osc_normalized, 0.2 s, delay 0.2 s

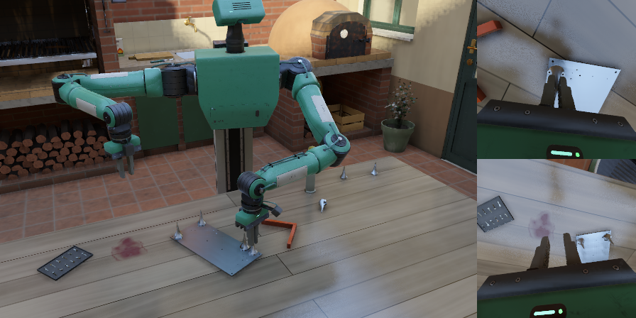R 406 -432 1007, 0 0 -100, -62 79 0, 24. L 606 -29 819, 0 1 -100, 62 -79 -1, 7. Base. Camera 1727 -216 1637, -90 12 -42, 14 99 -2

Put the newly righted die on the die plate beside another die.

[0.000, 0.000, 0.000, 0.000, 0.000, 0.000, 0.56, 0.000, 0.000, 0.000, 0.000, 0.000, 0.000, 0.59, 0.000, 0.000, 0.000]
